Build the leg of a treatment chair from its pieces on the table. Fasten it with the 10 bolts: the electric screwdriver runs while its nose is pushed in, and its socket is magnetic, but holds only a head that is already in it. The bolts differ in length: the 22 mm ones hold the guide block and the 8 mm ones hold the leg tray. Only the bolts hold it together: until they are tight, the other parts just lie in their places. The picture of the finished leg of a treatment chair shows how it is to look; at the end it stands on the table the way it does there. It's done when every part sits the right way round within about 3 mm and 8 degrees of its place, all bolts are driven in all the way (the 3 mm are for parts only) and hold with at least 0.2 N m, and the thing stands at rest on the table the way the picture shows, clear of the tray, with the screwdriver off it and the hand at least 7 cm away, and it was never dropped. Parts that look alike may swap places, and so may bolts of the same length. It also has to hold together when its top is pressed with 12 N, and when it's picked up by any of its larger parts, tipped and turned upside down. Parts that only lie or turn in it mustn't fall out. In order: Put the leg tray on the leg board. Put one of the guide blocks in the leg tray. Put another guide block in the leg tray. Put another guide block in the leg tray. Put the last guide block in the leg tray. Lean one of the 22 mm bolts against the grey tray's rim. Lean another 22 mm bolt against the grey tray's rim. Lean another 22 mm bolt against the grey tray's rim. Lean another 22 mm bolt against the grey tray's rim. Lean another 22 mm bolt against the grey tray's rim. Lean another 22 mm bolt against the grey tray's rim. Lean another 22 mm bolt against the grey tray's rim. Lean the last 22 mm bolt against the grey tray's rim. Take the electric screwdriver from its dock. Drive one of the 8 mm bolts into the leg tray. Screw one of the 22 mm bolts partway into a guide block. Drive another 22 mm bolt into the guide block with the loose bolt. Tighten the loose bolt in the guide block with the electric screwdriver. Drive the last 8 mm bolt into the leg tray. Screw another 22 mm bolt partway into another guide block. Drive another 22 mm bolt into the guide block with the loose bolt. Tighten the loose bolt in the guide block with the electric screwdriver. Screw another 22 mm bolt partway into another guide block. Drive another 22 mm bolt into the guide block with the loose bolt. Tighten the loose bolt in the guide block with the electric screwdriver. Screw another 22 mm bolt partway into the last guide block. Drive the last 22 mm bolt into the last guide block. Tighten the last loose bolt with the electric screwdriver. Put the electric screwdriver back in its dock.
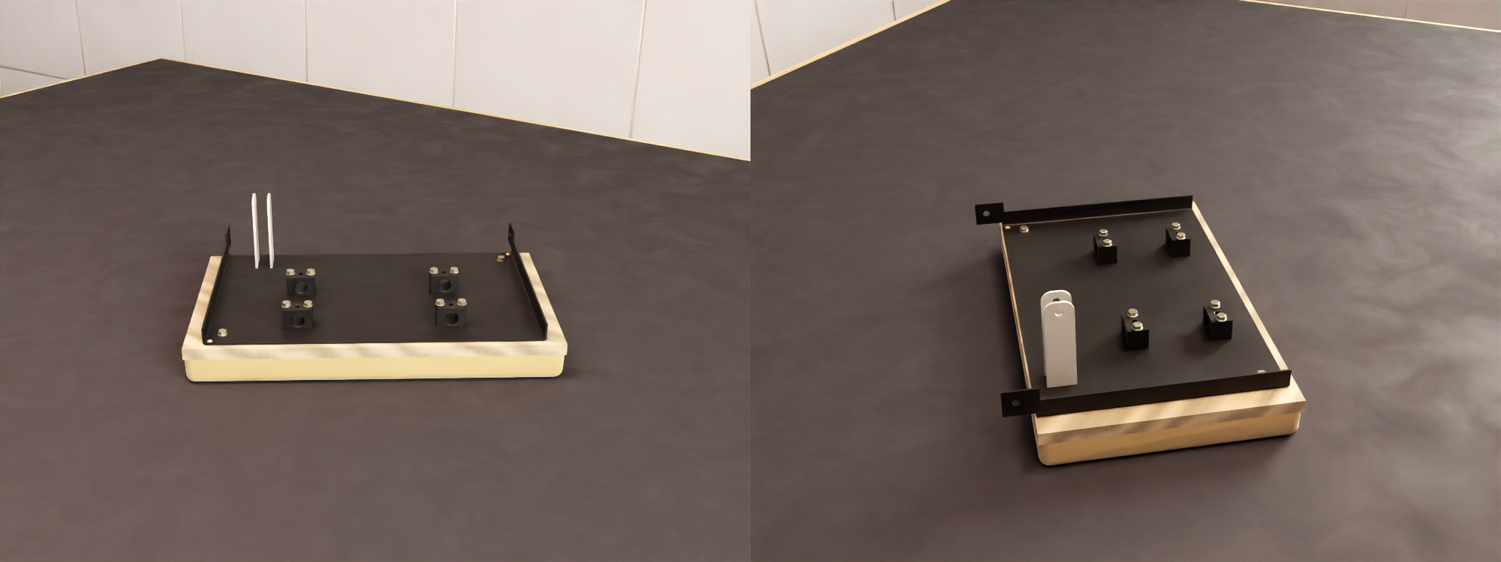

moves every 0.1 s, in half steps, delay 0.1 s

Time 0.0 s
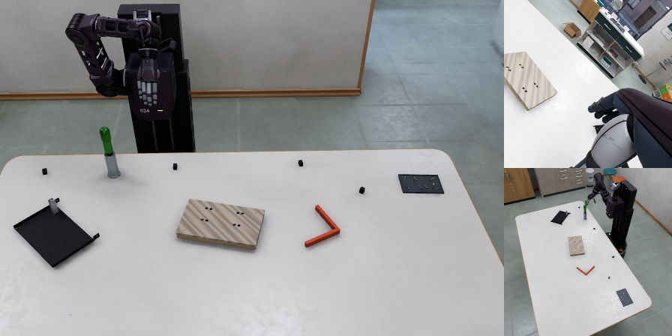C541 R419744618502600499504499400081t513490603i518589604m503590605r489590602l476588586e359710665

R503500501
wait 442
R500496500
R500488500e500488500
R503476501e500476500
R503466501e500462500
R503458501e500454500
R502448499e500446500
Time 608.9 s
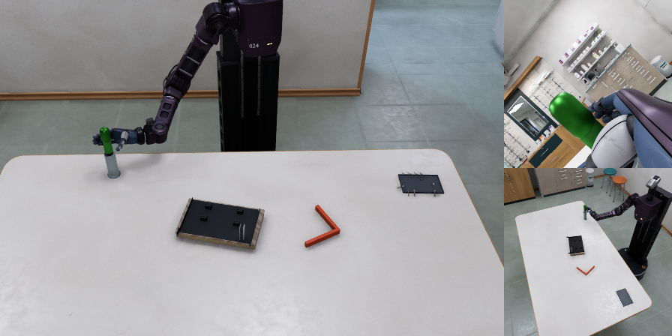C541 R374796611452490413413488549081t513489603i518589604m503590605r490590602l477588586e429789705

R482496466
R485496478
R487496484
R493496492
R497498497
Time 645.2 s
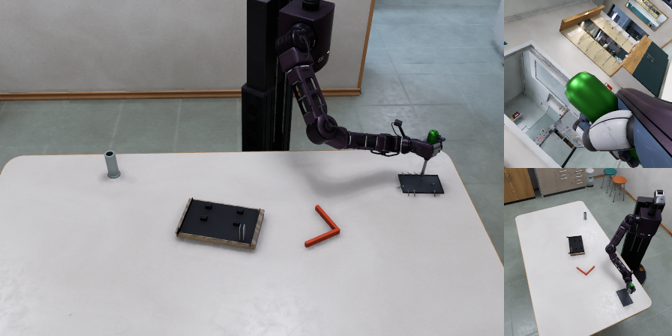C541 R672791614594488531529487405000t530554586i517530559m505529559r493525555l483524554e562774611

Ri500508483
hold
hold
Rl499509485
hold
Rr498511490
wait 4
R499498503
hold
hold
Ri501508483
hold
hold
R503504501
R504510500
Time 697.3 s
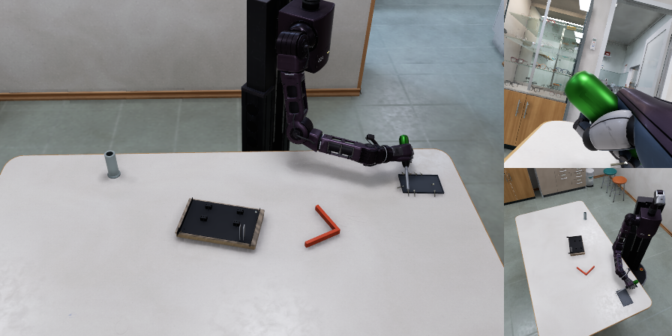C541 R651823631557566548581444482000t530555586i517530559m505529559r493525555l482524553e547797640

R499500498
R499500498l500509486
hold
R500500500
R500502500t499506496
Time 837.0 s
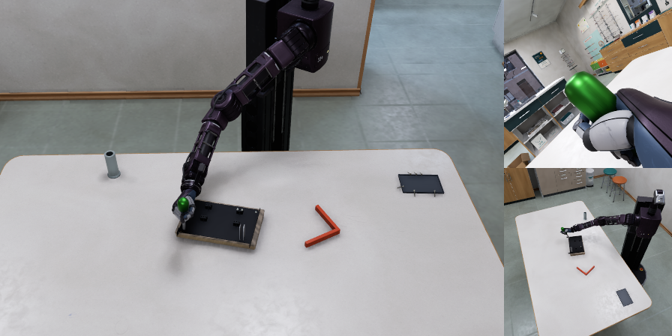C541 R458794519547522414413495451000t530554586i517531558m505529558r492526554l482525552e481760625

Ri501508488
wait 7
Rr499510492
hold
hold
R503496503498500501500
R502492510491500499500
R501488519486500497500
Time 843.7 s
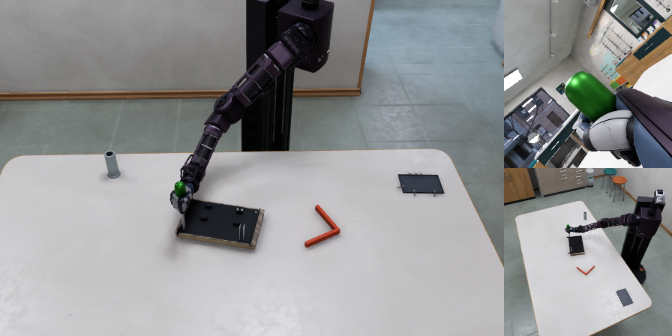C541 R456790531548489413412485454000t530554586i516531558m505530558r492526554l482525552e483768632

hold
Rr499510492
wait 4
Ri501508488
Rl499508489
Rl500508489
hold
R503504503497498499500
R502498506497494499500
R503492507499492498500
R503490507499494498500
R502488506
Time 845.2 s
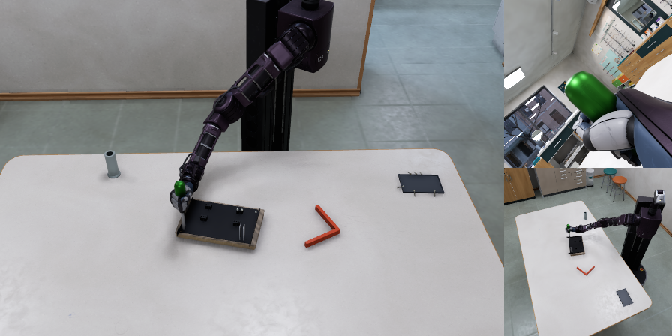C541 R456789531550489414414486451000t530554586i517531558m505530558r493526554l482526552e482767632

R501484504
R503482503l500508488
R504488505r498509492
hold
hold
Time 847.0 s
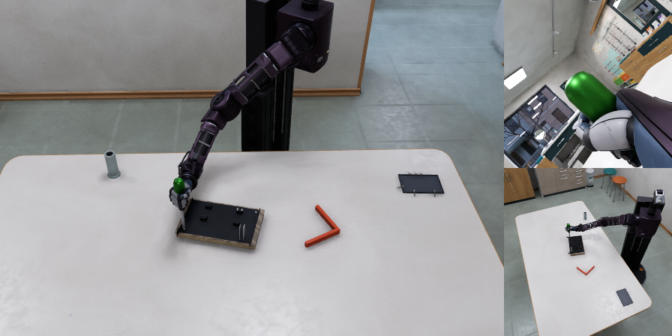C541 R456787532551488415414486451000t530554586i517531558m505529557r492526554l481525552e480766635

Rm500510492
hold
hold
Rr499510492
Rl501508488
Rm499510492
hold
hold
hold
hold
hold
hold
hold
hold
hold
hold
hold
hold
Rm500511493
hold
hold
Rm500510492
Rr499509491l500508488
hold
Ri501508489
hold
hold
hold
Rr499510492
hold
hold
hold
hold
hold
hold
hold
hold
hold
hold
hold
hold
hold
hold
hold
hold
Rr498510492
hold
hold
hold
hold
hold
hold
hold
hold
Ri500508488
Rr499510492
hold
hold
hold
hold
hold
hold
hold
hold
hold
hold
Rm499510492
hold
hold
hold
hold
Rm500510492
hold
hold
hold
hold
hold
Rl500508489
hold
hold
hold
hold
hold
Rl500508488
hold
hold
Ri501508489m500510492
hold
hold
hold
hold
hold
hold
hold
hold
hold
hold
hold
hold
Rr499509492
hold
hold
hold
hold
hold
hold
hold
hold
hold
hold
hold
hold
Rl500508487
hold
hold
hold
hold
Ri500508488
hold
hold
hold
hold
hold
hold
hold
Rl500508488
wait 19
R512490504504498499500e488492509
R527478509507496495500
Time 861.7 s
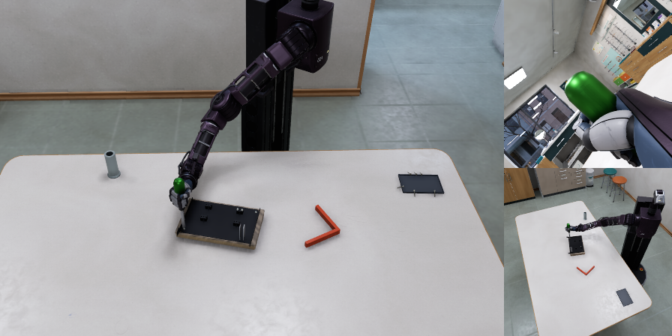C541 R456787532551488415414486451000t530554586i517531558m505530558r492526554l482525552e480766635

R552468518513490490500
R580464529520486486500i501508489
R600468536528480483500
R610474541529478482500
R613482537529478482500
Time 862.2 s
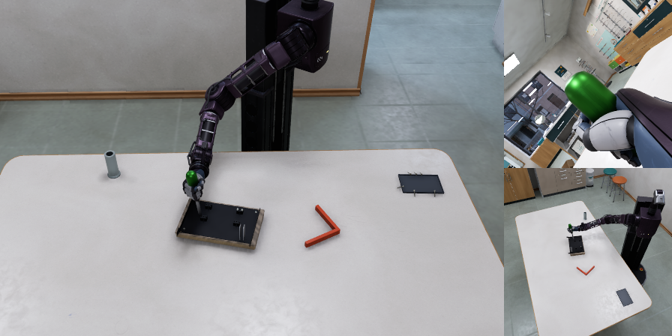C541 R470781537557493418418501443000t530554586i517531558m505530558r492526554l482525552e475766650

R614486535528478483500
R616490532528476485500
R616492532527476487500
R616494532528478489500
R616494532526478490500
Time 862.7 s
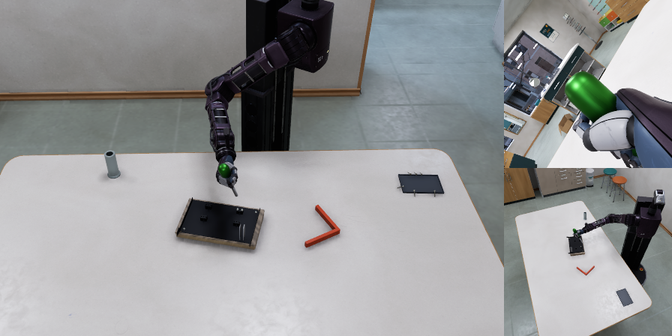C541 R497778546570501429431527432000t530554586i517531558m505530558r492526554l482525552e474767659

R617496531524478491500
R617500531525480492500
R619502531524480495500
R619504531522482496500m499510492e516518468
R620506528521482498500
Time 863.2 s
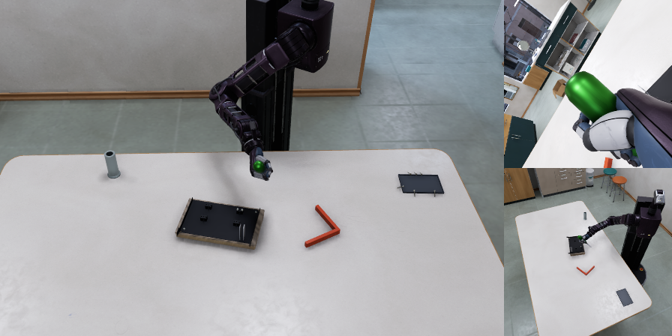C541 R525778555581509442445546430000t530554586i517531558m505530558r492526554l482525552e478773658

R618508523521484498500
R618510521519484499500
R616512523517486500500
R616514523516488502500m500510492l501508488
R616512523516488502500e552522441
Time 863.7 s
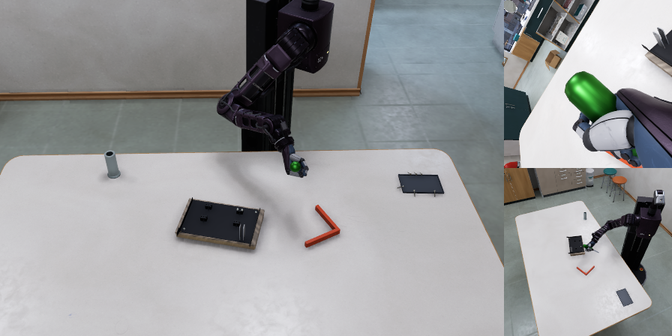C541 R553780562588515455456558432000t530554586i517531558m504530558r492526554l482525552e486779647

R616512521514490503500
R616516521514490503500i500508488
R616520521512492504500l500508488e572522448
R616522521512492504500
R616522521510494503500
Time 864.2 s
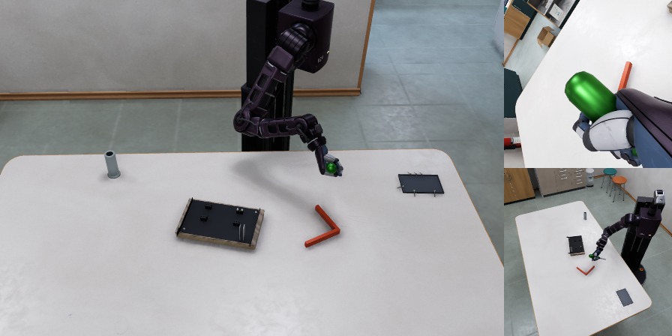C541 R581784567591520464460565436000t530554586i517531558m504529558r492526554l482526552e502786635

R612522518510494503500
R610520517510496503500e590516473
R610520517510496503500
R612522517508496503500
R614526518507498502500
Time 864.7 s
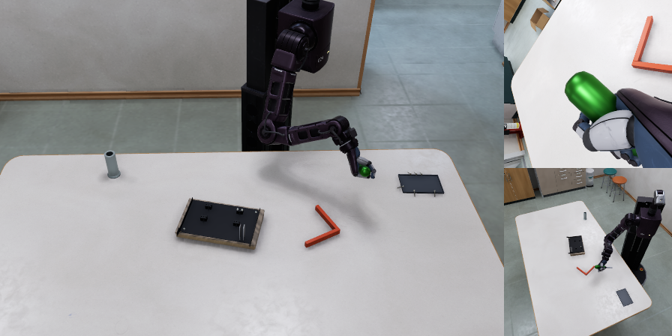C541 R608790572592524470462570439000t530554586i517531558m504529558r492526554l482526552e524791627

R612528518505500502500
R612530518505500502500e597500505
R612532517505500502500
R610534517
R610536517503502501500
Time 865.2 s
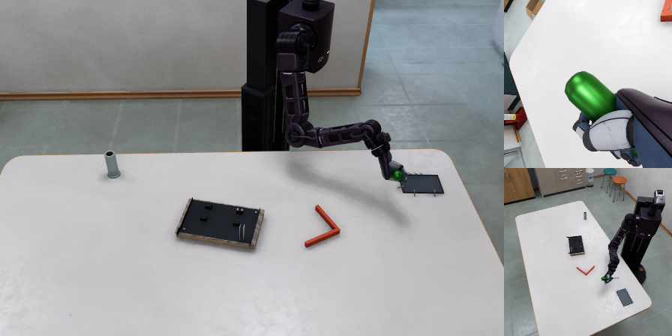C541 R636797575592527472462572442000t530554586i517531558m504529557r492526554l482526552e548791628

R607540516502504499500
R605544515502504499500e590472516
R601544516502504499500
R577542517
R547542522
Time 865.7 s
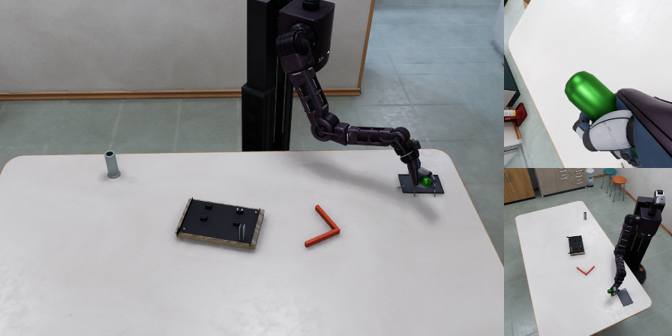C541 R662807578592526470461573443000t530554586i517531558m504529557r492526554l482526552e571786632

R518536519501502502500
R505520513
Rm500511493
hold
hold
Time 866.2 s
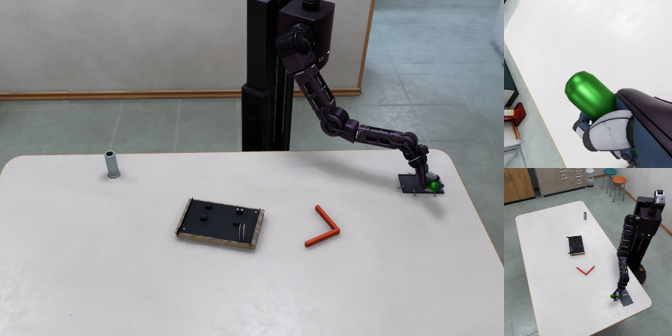C541 R669814580591526469460572444000t530554586i517531558m504529558r492526554l482526552e577784635

Rl499508489
Rm500510492
hold
hold
Rl500508488
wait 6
Ri501508488l501508488
hold
R497498503
R496500506
R495500508
R497500510
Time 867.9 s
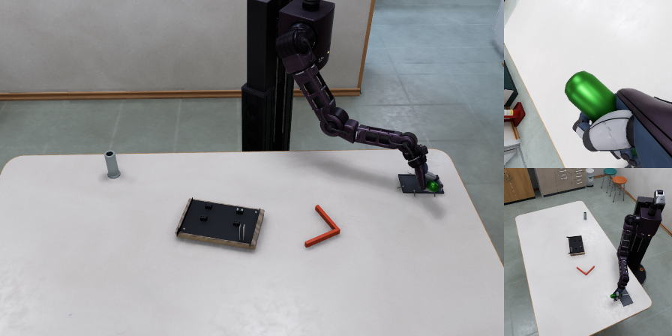C541 R669814581591527469460573444000t530554586i517531558m505530558r492526554l482526552e577784635

R499500509
R499500509
R499500509
Rr499510492
Ri500508488
R500500504
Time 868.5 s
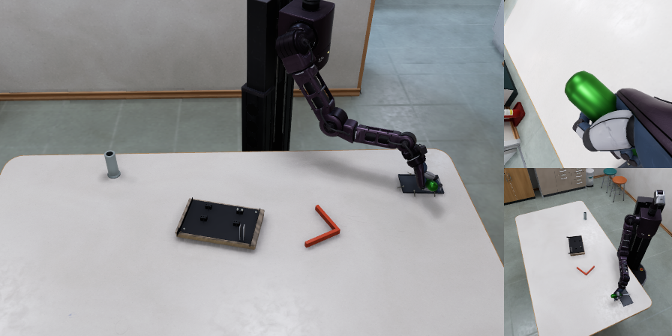C541 R668815582591526469460573444000t530554586i517531558m505530558r493526554l482526552e577785636

Rl500508488
R500502504
R499502503
hold
R500498500
hold
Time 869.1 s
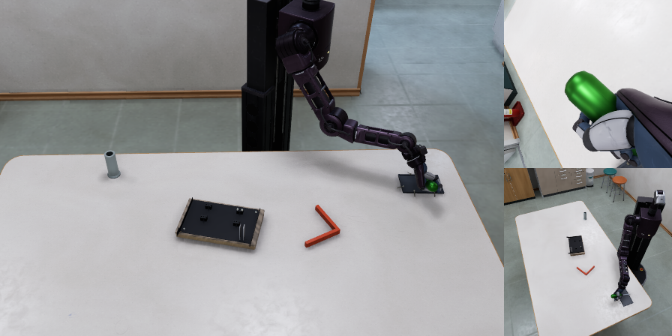C541 R669816582591527469460573444000t530554586i517531558m505530558r493526554l482526552e577785636

R499498503
hold
hold
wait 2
Rm499510492e538500571
hold
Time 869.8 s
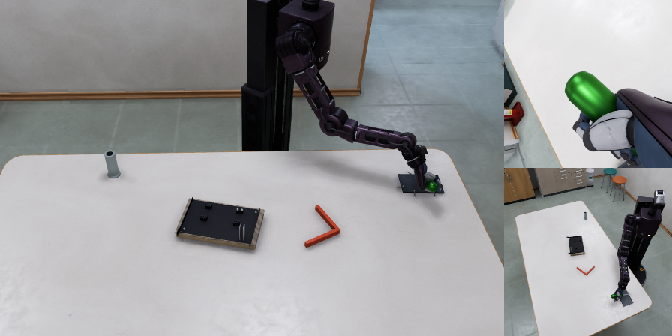C541 R669816582591527469460573445000t530554586i517531558m505530558r493526554l482526552e577784636

hold
hold
Rl499507487
Rr498509492
hold
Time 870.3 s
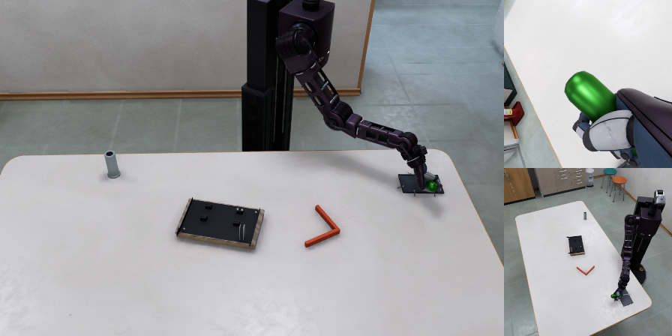C541 R669816582591527469460573445000t530554586i517531558m504529558r493526554l482526552e582784645

Rl500508488
hold
R499494503
R498492501e495502491
R499492498m500511493
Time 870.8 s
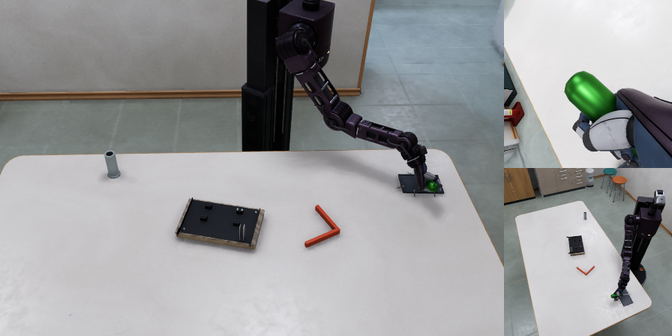C541 R669815582591527469460573444000t530554586i517531558m504529557r492526554l481525552e582784645

R498494494l501508488e493500481
R500492494
R499494496r499510492e493498483
Rm500510492
hold
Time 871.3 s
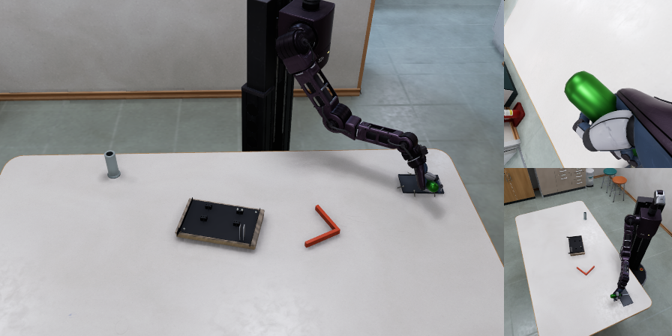C541 R669814581591527469460573444000t530554586i517531558m504530558r492526554l482525552e580784642

hold
hold
hold
hold
hold
hold
Rr499510493
hold
hold
hold
hold
hold
hold
hold
Rr499510492
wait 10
Rr499509492
hold
hold
Rl500508489
hold
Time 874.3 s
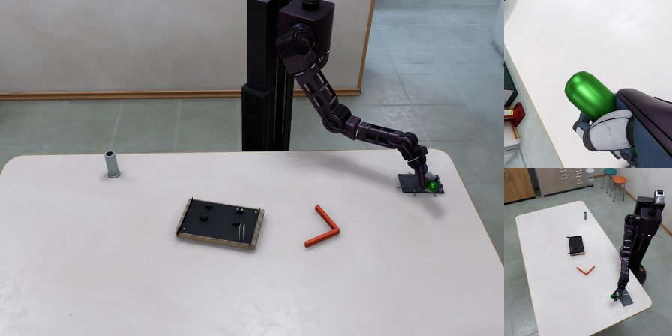C541 R668815581591527469460573444000t530554586i517531558m505529557r493526554l482525552e580784641

Rm500511493
hold
hold
hold
hold
hold
hold
Rm500510492
Rl500508488
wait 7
Rm499510492
hold
Rr498509492
hold
hold
hold
Ri501508487
hold
hold
Rr499510492
hold
hold
Rm500510492
hold
hold
Rr499510492
hold
Ri500508488
hold
Rm500511493
hold
hold
hold
hold
hold
Rm500510492
hold
hold
hold
Rl500508487
hold
hold
hold
hold
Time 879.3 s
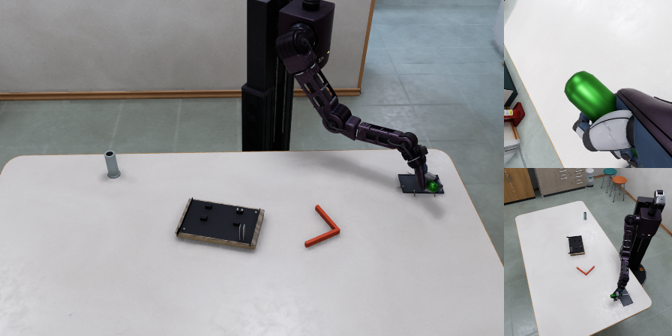C541 R668815581591527469460573444000t530554586i517531558m505529558r492526554l482525552e580784641

hold
hold
hold
hold
hold
Ri501508488
hold
hold
hold
hold
hold
hold
hold
Rl501508488
hold
Ri500508488
hold
Rl500508488
hold
hold
Rm499510493
hold
hold
hold
hold
hold
hold
hold
hold
Rm500510492
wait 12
Rl500508489
hold
hold
hold
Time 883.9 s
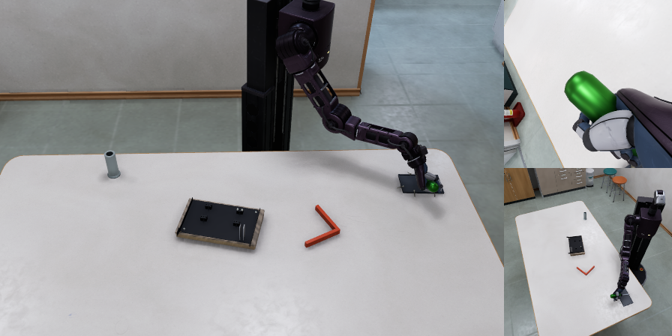C541 R668815581591527469460573444000t530554586i517531558m504529558r492526554l482526552e580784641

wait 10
R498494501m500511493
R487478499500500500500e482508488
R473456496499500498500
R450434494502500495500e452522482
R432420490504500494500l500507488
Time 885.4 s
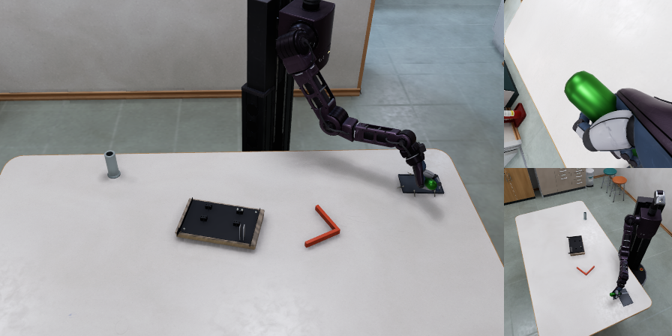C541 R665810580591526469460573444000t530554586i517531558m505530558r492526554l482526552e577786640

R418416489502500495500m500510492
R414418488502500493500
R411424485501502491500e441518482
R408430484499504492500e435512472
R406436485497506493500
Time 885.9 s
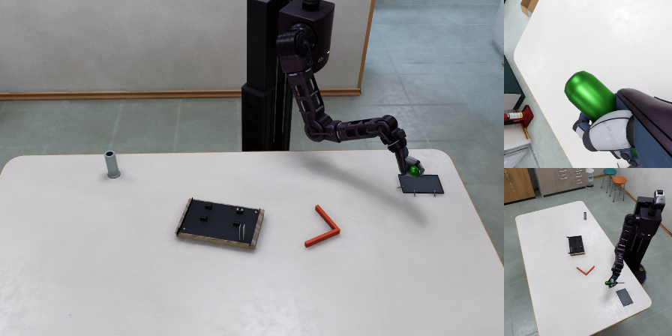C541 R645791576592521468464577446000t530554586i517531558m505530558r492526554l482526552e564791637

R402440487497506493500
R401444487495508491500e435510489
R400446485491508493500
R398448486489510494500i501509489e420502482
R399450488489510494500e403494471
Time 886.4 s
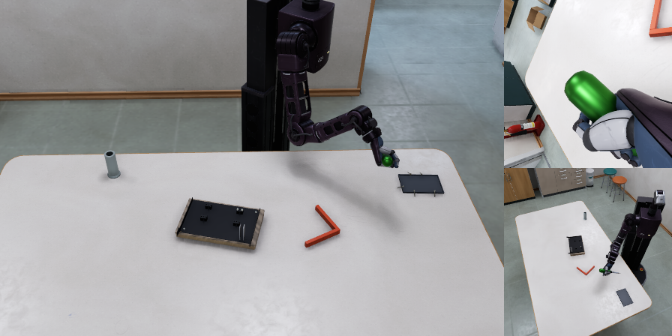C541 R622777572591513462466576445000t530554586i517531558m505530558r492526554l482526552e548794633

R396452487487512494500e401490476
R395456485485512495500
R393458484481512496500
R393462484480514499500e419496517
R393468484478514500500
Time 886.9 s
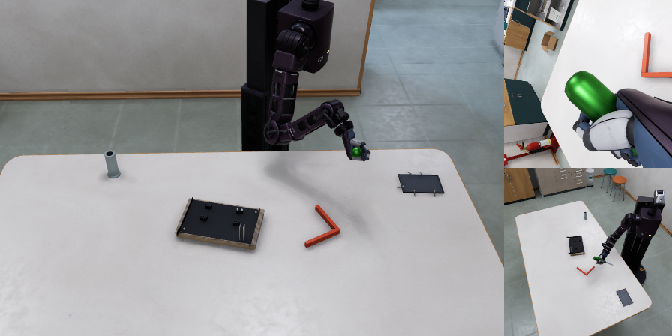C541 R597767568588504452464571439000t530554586i517531558m505530558r492526554l482526552e527793630

R391472485477516501500l500508487
R391476485475514501500
R391480485473514502500i500508488e426494552
R387484486471516503500
R387486486471516503500e433488565
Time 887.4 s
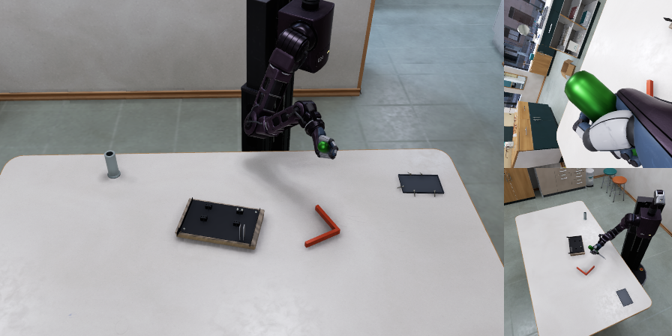C541 R570761563582493443456557431000t530554586i517531558m505530558r492526554l482525552e509791640

R386488484470516505500
R388490482469516508500
R386494482467516509500
R388498482467514509500
R389502481467514509500m499510492
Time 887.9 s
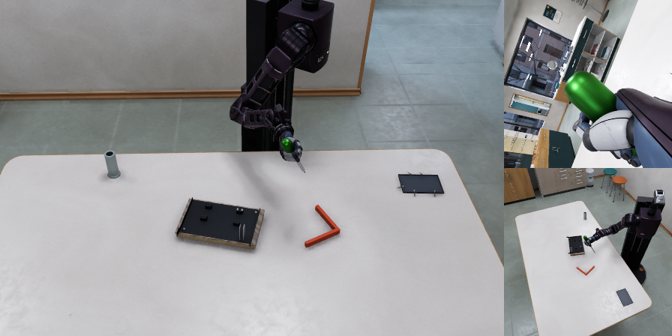C541 R542759558575481436445535425000t530554586i517531558m505530558r492526554l482525552e495788655

R389506481467514509500
R391510480465512509500
R392516482465512509500
R397526484465512509500l501508487
R401538483467512509500r499509491
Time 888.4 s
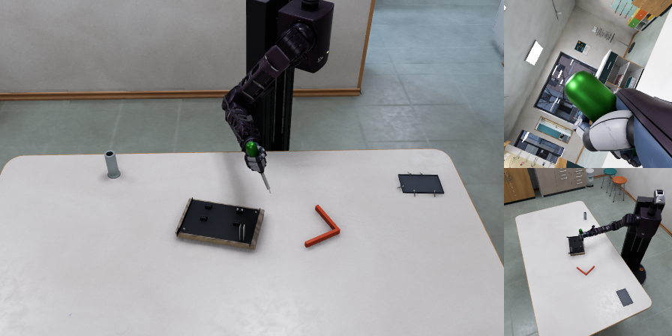C541 R514762552570468436435508424000t530554586i517531558m504529558r492526554l482525552e488783662

R408548484469510508500e507504474
R418552487471508507500
R445552491481506505500
R472544494489504504500
R495526498
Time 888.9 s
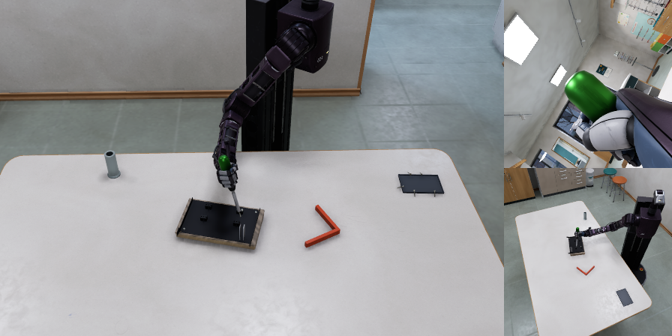C541 R494774548568458440430488429000t530554586i517531558m504529557r493526552l482525552e489784657

R502510499
Rr499510494
Rl500508488
Rm500511493
Rr499511494
Ri501508488
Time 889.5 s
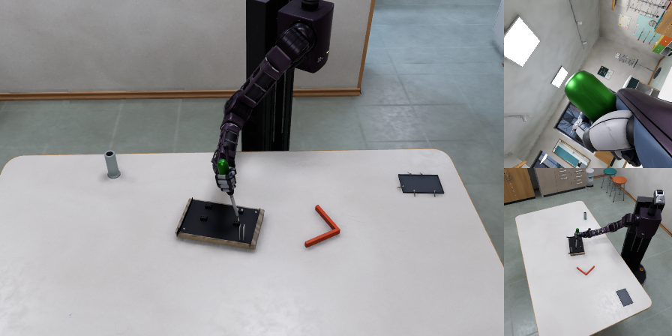C541 R494776548568458440430487430000t530554586i517531558m504529558r493526553l482525552e491784655

hold
Rm500510492r499511494
hold
hold
hold
Rr498511494
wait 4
Ri500508488
